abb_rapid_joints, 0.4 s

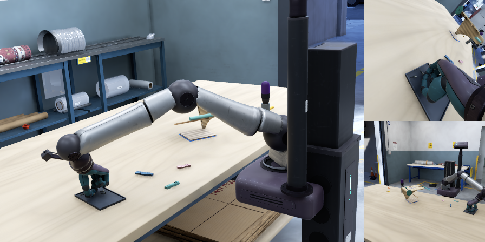R joints -52 63 3 44 -33 94 126, 505 420 -1, 0 0 -100, 36 -93 0, 0, tips 18 40 106, 20 52 108, 6 43 67, -10 40 60, -21 39 54. Torso joints 497. Base. Camera -560 1277 622, 60 -75 -28, -79 -61 -6
MoveAbsJ [-52.0,63.3,2.9,43.6,-33.2,94.5,126.1], vmax, fine, tool0;
g_MoveTo 0.0;
Set_thumb [18.0,40.4,106.1];
Set_index [19.6,52.3,107.8];
Set_middle [6.2,43.5,67.3];
Set_ring [-9.6,40.2,60.1];
Set_little [-20.9,39.5,54.4];
Set_torso [497.0];
Set_base [0.0,0.0,0.0];

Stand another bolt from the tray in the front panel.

MoveAbsJ [-52.1,61.9,2.6,42.2,-33.1,96.7,124.5], vmax, fine, tool0;
Set_thumb [19.8,56.0,96.0];
Set_index [22.6,36.3,96.7];
Set_middle [6.3,44.5,63.4];
Set_ring [-9.6,41.2,57.1];
Set_little [-21.0,40.6,51.8];
Set_base [0.0,-0.2,0.0];
